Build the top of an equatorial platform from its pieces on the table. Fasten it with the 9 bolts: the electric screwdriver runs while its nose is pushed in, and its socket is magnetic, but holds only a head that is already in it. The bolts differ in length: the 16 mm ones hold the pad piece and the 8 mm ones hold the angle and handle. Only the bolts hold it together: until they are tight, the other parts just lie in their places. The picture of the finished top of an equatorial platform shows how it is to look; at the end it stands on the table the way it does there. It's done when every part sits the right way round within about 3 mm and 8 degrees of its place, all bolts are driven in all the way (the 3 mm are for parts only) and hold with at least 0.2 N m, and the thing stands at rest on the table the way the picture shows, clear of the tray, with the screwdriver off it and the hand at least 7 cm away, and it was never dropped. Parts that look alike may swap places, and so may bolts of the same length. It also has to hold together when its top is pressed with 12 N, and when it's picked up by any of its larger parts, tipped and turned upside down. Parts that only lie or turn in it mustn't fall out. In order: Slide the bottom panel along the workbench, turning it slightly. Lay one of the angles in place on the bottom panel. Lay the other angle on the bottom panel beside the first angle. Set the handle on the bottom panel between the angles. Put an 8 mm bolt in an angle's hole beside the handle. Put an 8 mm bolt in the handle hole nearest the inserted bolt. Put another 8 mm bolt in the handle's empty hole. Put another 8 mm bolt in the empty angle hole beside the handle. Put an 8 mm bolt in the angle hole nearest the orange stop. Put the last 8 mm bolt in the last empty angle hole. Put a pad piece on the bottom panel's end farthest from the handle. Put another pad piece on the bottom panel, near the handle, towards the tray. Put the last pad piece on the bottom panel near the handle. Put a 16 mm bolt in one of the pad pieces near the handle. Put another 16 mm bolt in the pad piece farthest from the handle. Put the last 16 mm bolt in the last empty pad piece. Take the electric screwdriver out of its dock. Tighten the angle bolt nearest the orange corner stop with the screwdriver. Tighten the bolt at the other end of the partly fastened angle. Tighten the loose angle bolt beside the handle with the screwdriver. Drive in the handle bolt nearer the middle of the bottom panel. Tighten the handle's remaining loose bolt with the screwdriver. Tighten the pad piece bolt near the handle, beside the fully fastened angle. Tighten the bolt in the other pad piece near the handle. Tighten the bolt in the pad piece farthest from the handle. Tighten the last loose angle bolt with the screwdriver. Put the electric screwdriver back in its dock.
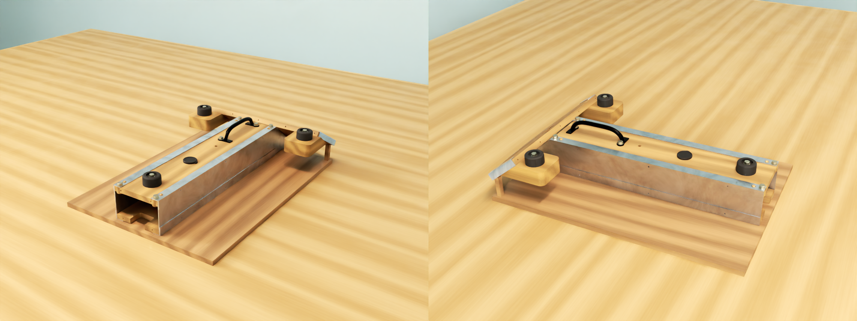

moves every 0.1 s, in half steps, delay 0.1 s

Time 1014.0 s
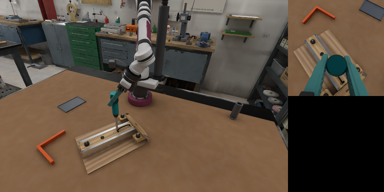C533 R469597382444582508513499599034

hold
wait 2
R499506502
hold
R499502502
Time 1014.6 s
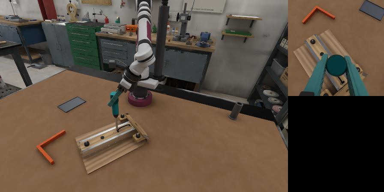C533 R469597382444582508513499599034

R500498500
R500498500
hold
R498502499
